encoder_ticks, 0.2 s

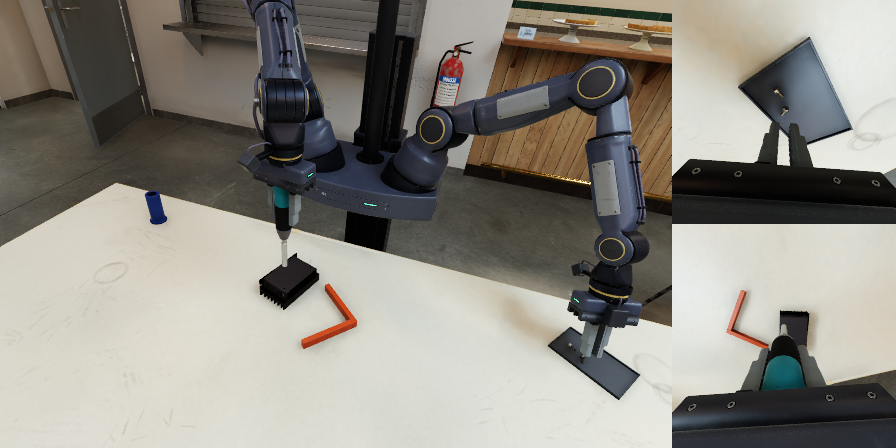R joints -31 39 -9 88 -16 61 42, 487 -49 1009, 2 -1 -100, -18 -98 0, 33. L joints 63 42 12 87 -15 20 -32, 405 604 804, 34 9 -94, -26 96 0, 11. Torso joints 542. Base. Camera 1037 223 1420, -78 -24 -57, -33 94 6
1700,2488,1944,3052,1870,2745,2526,33,2769,2530,2189,3038,1877,2274,1683,11,542,0,0,2048

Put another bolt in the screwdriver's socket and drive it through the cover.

1699,2486,1944,3051,1870,2746,2527,0,2850,2552,2284,3030,1868,2283,1567,11,542,0,0,2048
